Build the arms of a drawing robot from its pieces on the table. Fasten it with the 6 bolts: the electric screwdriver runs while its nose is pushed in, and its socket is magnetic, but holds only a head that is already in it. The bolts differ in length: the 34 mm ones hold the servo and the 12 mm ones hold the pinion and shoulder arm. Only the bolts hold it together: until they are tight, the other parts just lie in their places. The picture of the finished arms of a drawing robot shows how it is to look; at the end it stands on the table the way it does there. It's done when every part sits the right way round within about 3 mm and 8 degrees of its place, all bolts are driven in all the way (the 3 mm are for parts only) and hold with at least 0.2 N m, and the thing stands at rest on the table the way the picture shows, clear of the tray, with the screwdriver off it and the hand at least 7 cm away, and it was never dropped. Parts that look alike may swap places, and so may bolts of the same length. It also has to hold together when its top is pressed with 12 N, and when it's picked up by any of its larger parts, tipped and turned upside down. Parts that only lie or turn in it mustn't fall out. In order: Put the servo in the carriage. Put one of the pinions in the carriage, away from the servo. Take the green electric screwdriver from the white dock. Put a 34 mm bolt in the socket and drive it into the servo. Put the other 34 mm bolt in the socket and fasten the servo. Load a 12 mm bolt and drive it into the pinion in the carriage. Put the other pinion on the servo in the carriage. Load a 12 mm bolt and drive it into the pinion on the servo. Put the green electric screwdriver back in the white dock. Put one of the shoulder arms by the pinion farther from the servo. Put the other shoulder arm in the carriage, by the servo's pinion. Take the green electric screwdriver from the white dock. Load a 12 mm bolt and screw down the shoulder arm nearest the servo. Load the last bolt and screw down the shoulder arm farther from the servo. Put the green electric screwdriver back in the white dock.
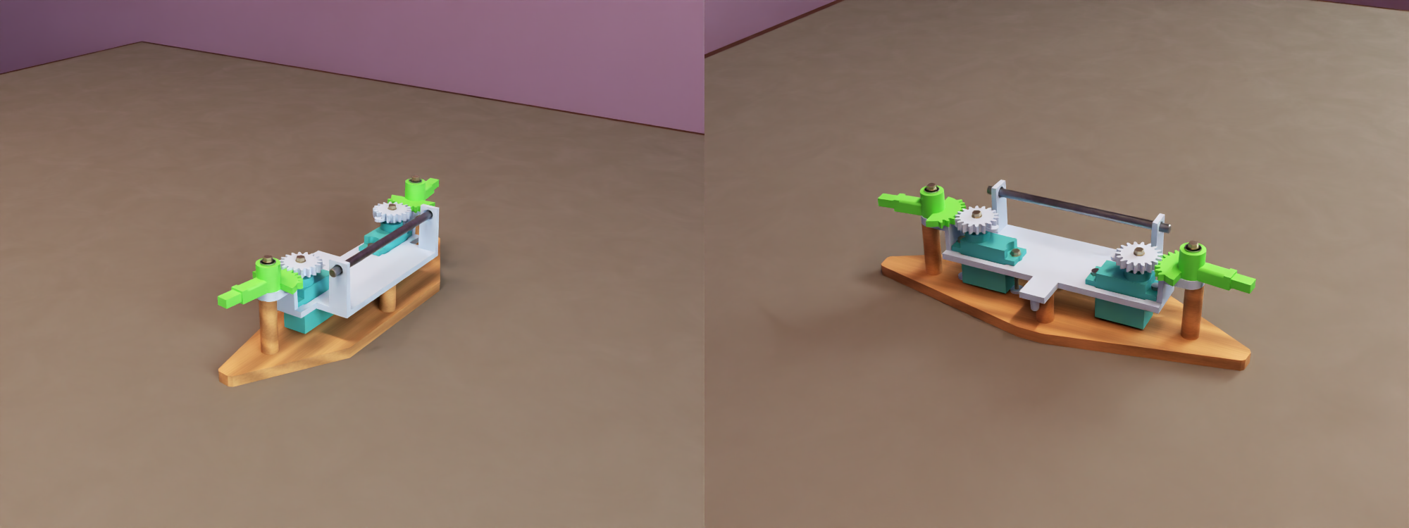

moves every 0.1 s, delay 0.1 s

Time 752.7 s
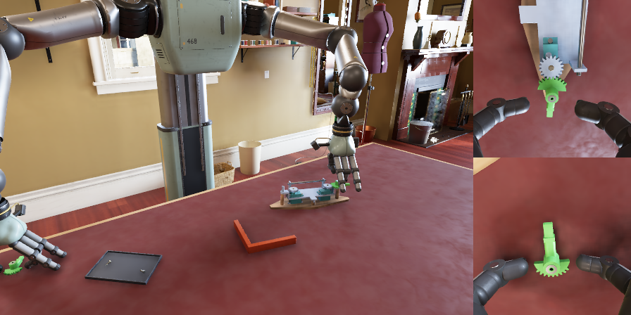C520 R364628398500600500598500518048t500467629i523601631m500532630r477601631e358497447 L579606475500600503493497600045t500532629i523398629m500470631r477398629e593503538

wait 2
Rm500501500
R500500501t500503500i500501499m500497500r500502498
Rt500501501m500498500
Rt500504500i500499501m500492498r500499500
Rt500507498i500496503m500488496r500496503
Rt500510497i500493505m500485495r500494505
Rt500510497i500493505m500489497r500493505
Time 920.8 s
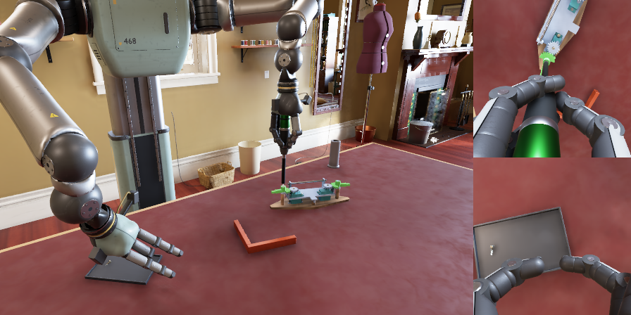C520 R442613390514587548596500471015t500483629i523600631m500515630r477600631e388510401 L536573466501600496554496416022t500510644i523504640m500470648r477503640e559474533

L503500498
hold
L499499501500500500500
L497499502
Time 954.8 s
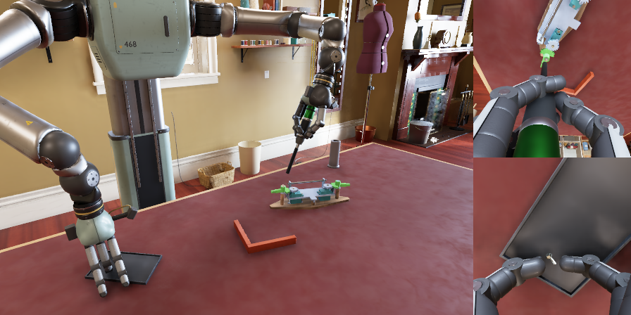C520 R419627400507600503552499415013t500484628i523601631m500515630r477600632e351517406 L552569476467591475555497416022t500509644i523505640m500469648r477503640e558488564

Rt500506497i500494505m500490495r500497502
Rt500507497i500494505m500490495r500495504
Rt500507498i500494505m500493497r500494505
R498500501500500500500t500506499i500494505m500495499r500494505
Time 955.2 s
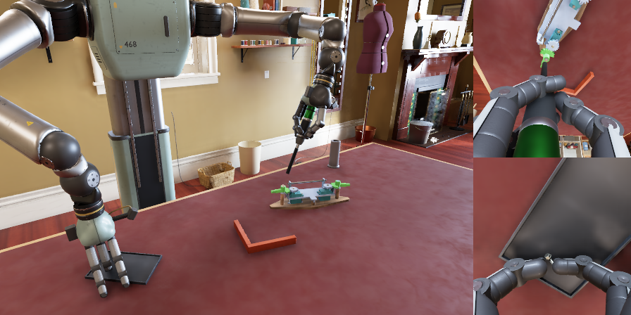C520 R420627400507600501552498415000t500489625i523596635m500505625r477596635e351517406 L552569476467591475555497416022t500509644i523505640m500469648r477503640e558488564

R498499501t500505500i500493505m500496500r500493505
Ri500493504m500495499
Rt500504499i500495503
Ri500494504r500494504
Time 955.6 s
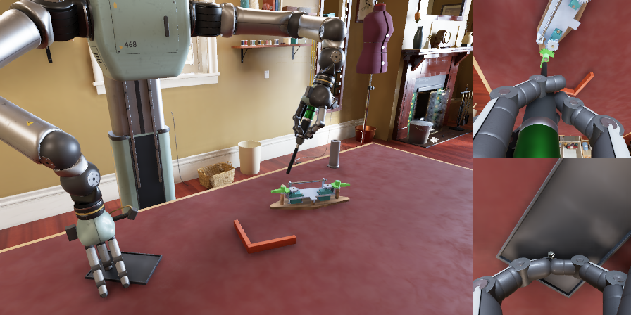C520 R420627400507600501552497415000t500491627i523591639m500504627r477595636e351517406 L552569476467591475555497416022t500509644i523505640m500469648r477503640e558488565

Rt500499502i500513490m500502503r500508493
R497504504t500503502i500512490m500499503
R496507504502500501500t500499501m500502502 Lt500477488
R496508504t500502499i500502498m500499501r500501499
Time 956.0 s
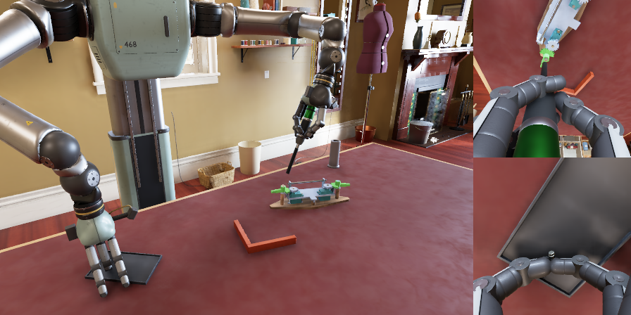C520 R420627400507600502552498415000t500491628i523600631m500505627r477601630e351517406 L552569476467591475555497416022t500509644i523505640m500469648r477503640e558488564

Rt500504498i500496504m500494499r500494505
Rt500506497i500494505m500491497 Lt500477487
Ri500494505m500491498r500494505
Ri500494505r500494505
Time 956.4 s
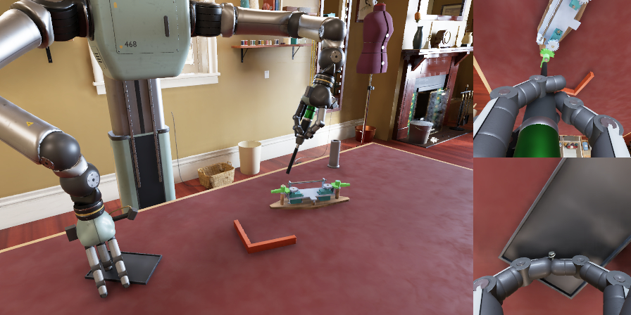C520 R420627400507600502552499415000t500492627i523596635m500505626r477598633e351517406 L552569476467591475555497416022t500509645i523505640m500469648r477503640e558488564

Ri500493505r500494505
R497505503r500494505
R497504503i500494504r500493505
R497500503i500493504r500492506
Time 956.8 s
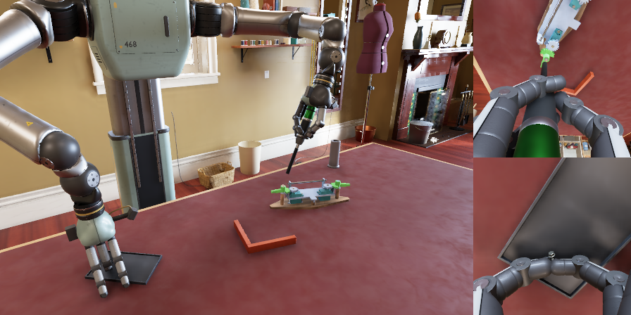C520 R420627400507600502552498415000t500491627i523593637m500505627r477597634e351517406 L552569476467591475555497416022t500509645i523505640m500469648r477503640e558488564

R496496503i500493504
R497490503i500493504
R497485503t500506497i500493504m500491496
R498485502i500493504m500491495r500497502
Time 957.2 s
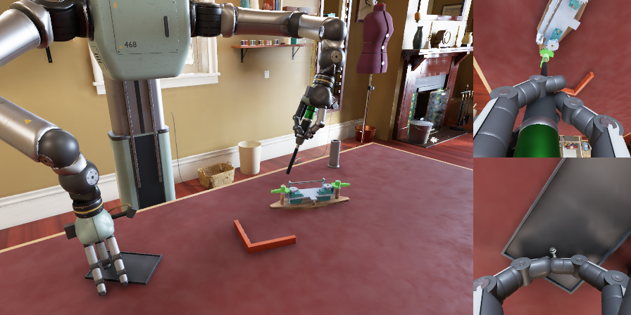C520 R419624401507600503552499415000t500491628i523588640m500504628r477591639e349516406 L552569476467591475555497416022t500509645i523505640m500469648r477503640e558488565

R499489500t500507496i500493504
R500494500t500507496i500494503m500491495
hold
hold
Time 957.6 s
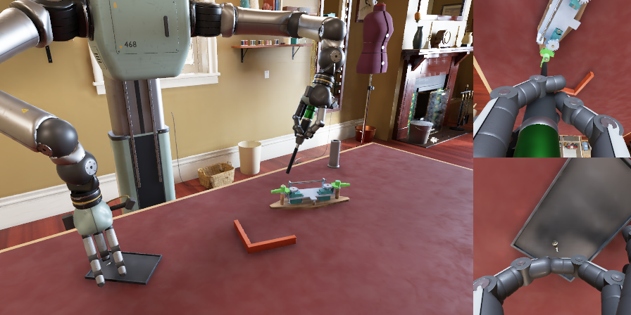C520 R419620401506600503552499415000t500492628i523579645m500504629r477588640e349514405 L552569476467591475555497416022t500509645i523505640m500469648r477503640e558488565

Ri500498501
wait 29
Lr500500501
hold
hold
Lt500476487r500501499
hold
hold
hold
hold
hold
hold
hold
hold
hold
hold
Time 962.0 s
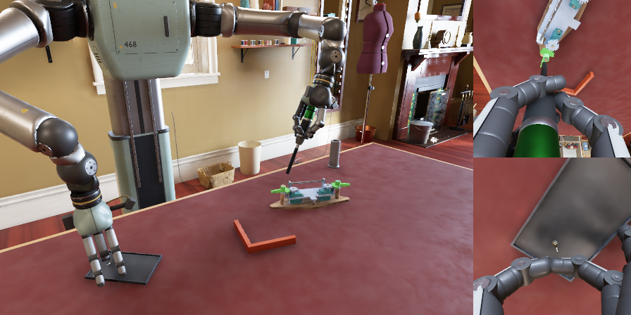C520 R419620401506600503552499415000t500492628i523578645m500504629r477588640e349514405 L552569476467591475555497416022t500509645i523505640m500469648r477503641e558488565

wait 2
Rt500505497i500504498m500493496r500502499
Rt500499499i500513493m500501499r500507495
Rt500493501i500514492m500509502r500512490
Rt500492501i500520487m500510502
Ri500513491r500509493
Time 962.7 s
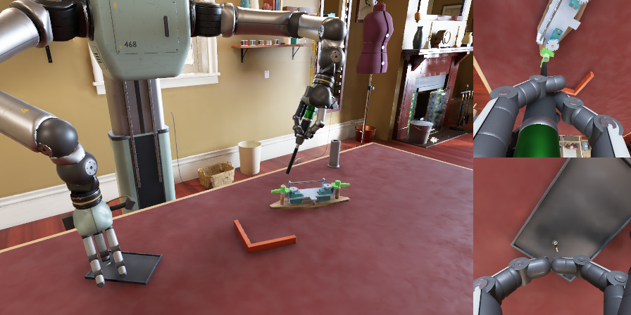C520 R419620401506600503552499415006t500487629i523593637m500511630r477595635e349514405 L552569476467591475555497416022t500509645i523505640m500469648r477503641e558488565

Ri500510492
Rm500502500r500506495
Rt500499500i500502498
hold
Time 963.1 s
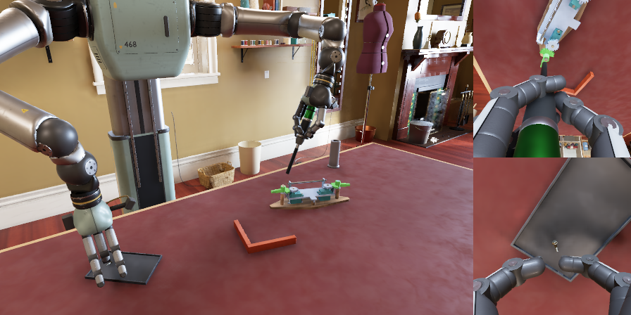C520 R419621401506600503552499415013t500484629i523602630m500515631r477601630e349514405 L552569476467591475555497416022t500509645i523505640m500469648r477503641e558488565

hold
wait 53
R499502500
R500505499500502499500t500501500
R501509499499503499500
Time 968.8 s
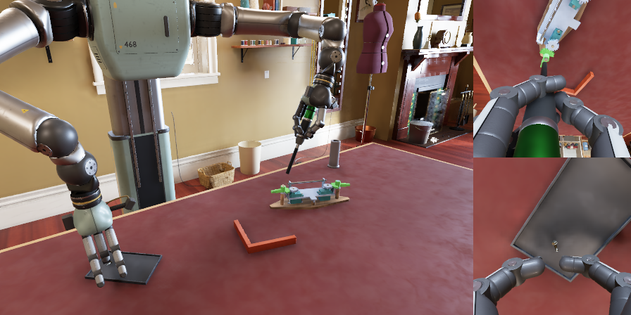C520 R419621401506600503552499415014t500483629i523602629m500515631r477603629e349515405 L552569476467591475555497416022t500509645i523505640m500469648r477503641e558488565

R502511498499504499500
R502511499
R501509499499502500500
R500506501
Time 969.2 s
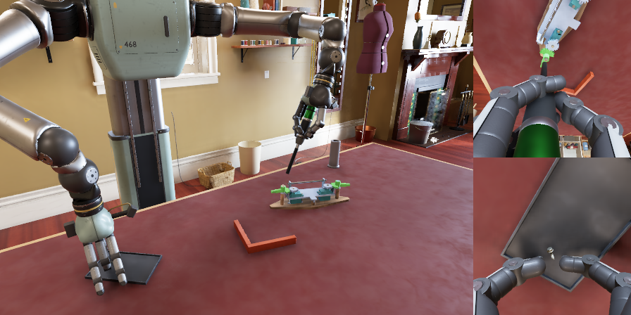C520 R420626400507600502548498412013t500484629i523602629m500515631r477603629e351518406 L552569476467591475555497416022t500509645i523505640m500469648r477503641e558488565

R499503501500500500500
Rt500499500
Rt500499501m500500501
L499499500
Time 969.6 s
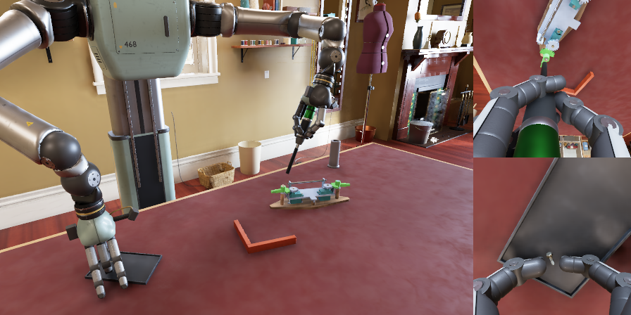C520 R420627400507600502548498412012t500485628i523602629m500514630r477603629e351518406 L552569476467591475555497416022t500509645i523505640m500469648r477503641e558488564

Rm500500501
Rt500498502
Rm500500501
hold
R498502501
Rt500498502
hold
hold
Rt500498503m500500502
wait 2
Rm500501501 Lm500538486
R498505501
R499506502t500500501m500499500
R499506502t500501500m500497499
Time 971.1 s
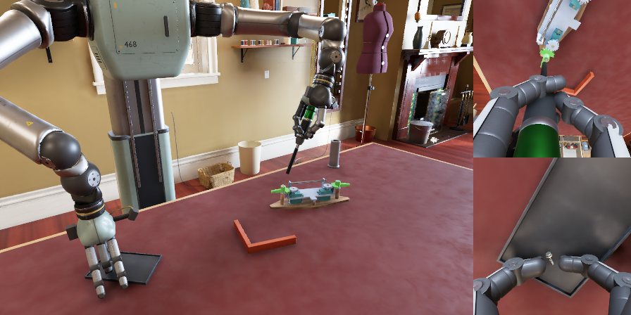C520 R420627400507600502548498412012t500484628i523602629m500514630r477603629e351518406 L552569476467591475555497416022t500509645i523505640m500469648r477503641e558488564

R499506501t500504499i500496504m500492497r500497502
Rt500506498i500494505m500489495r500494505
Ri500494505r500494505
Rt500505499i500494505m500493497r500494505
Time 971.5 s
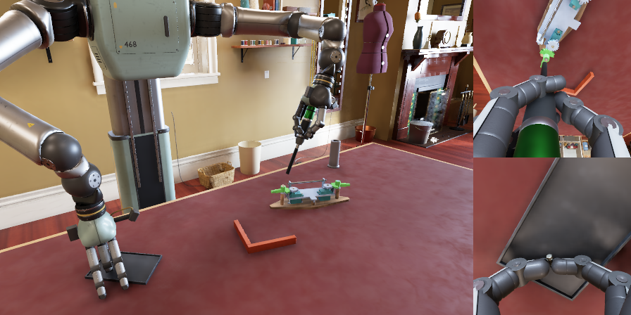C520 R421628400507600502548498412000t500489625i523598633m500505626r477600632e351518406 L552569476467591475555497416022t500509645i523505640m500469648r477503641e558488564

Rt500504500i500494505
Ri500494505m500494498r500494505
Rt500505500i500493505m500493497r500494505
Rt500504500m500494498r500494505
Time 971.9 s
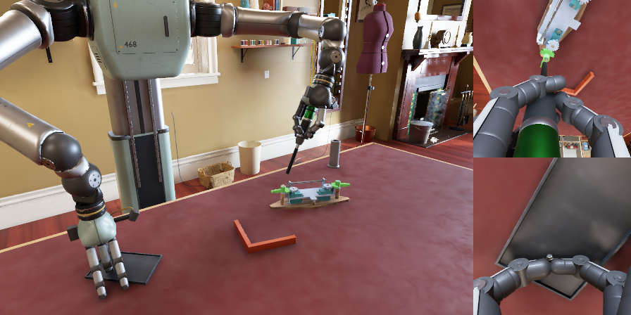C520 R421627400508600501548497412000t500490626i523594637m500505628r477598634e351518406 L552569476467591475555497416022t500509645i523505640m500469648r477503641e558488564

Rt500502501i500496503m500497499r500492506
R497504502t500500501i500499501m500499500r500495503
Ri500501499r500497502
Ri500502499r500498501
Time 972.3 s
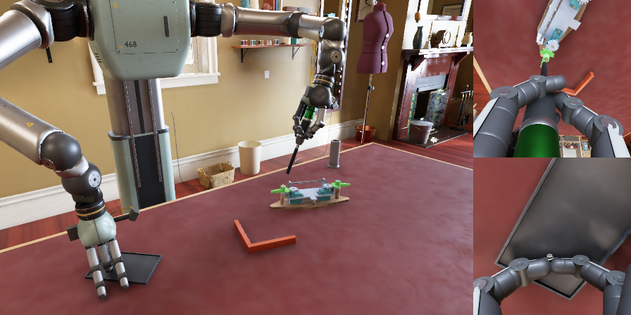C520 R421627400508600501548497412000t500490626i523594637m500506628r477597634e351518406 L552569476467591475555497416022t500509645i523505640m500469648r477503641e558488564

Rt500501501m500497499r500495504
R497503502t500502501i500501499m500496499r500494505
R497500502i500499500m500495498
R497496502t500503500i500497502m500494497r500496503
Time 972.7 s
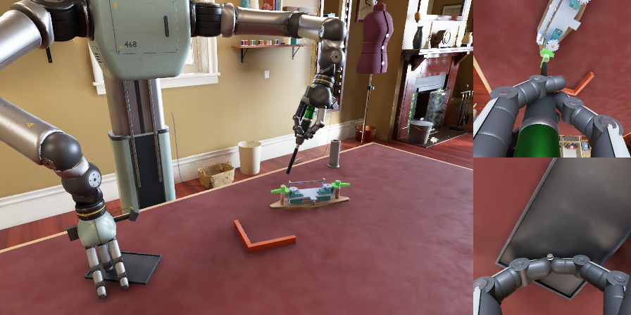C520 R420627400507600501548497412000t500491627i523594636m500506629r477596635e351518406 L552569476467591475555497416022t500509645i523505640m500469648r477503641e558488564

R497492501t500504499i500494504m500493496r500496503
R498487501t500505498i500493504m500492495r500497502e499492496
R499483501i500494504m500491495r500499501
R500485500t500505497i500494504m500490493r500499500
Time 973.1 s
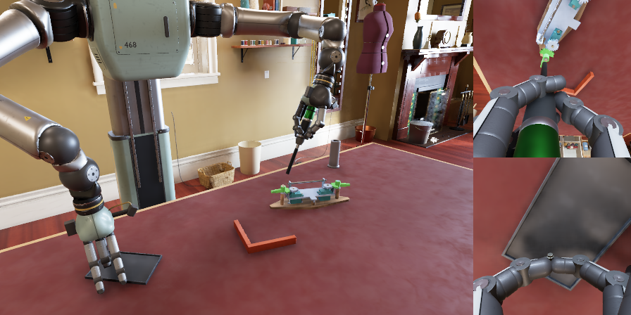C520 R420622400507600502548498412000t500491627i523587640m500506629r477590639e349515405 L552569476467591475555497416022t500509645i523505640m500469648r477503641e558488565

R499490500t500506497i500493503m500489493
R499495500i500496502r500499500
Ri500497501
Ri500496502
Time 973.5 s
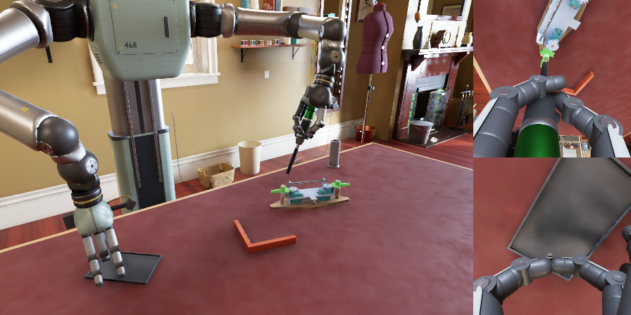C520 R420620400507600502548498412000t500492628i523581643m500506629r477584643e349514405 L552569476467591475555497416022t500509645i523505640m500469648r477503641e558488565

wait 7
Lr500500501
hold
hold
Lr500501499
hold
hold
hold
hold
hold
Rm500489492
hold
hold
Rt500505497
hold
hold
hold
hold
L498498500
R499498500500500499500 L495499498500500501500
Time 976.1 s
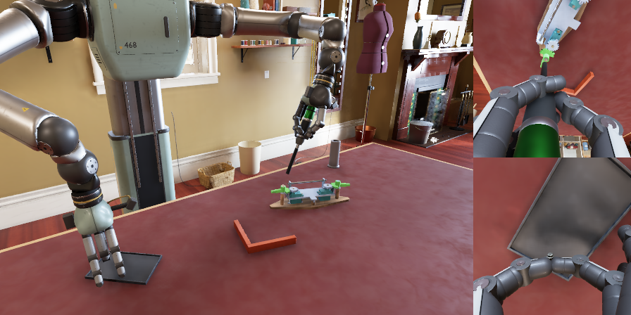C520 R420620400507600502548498412000t500492628i523578645m500505629r477584643e349514405 L552569476467591475555497417022t500509645i523505640m500469648r477503641e558488565

R500496500501499498500 L490501495499500502500
R500494499503498496500 L482504489498500503500
R501492498504498495500 L474506483497500504500
R502491496504499493500 L467507478496500505500
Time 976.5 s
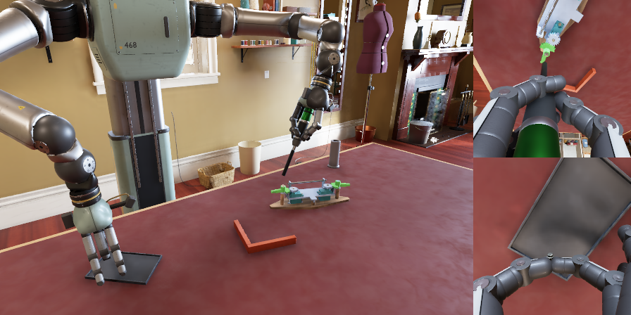C520 R421618400511599505549499413000t500492628i523578645m500505629r477584643e346513405 L546571472463589474555498416022t500509645i523505640m500469648r477503641e559490562

R503490496505499491500 L462509475496500506500
R503492496506498491500 L461509474495500506500
R503494496506498491500 L462508474495499506500e501510483
R504497496506498491500 L462508474495499507500
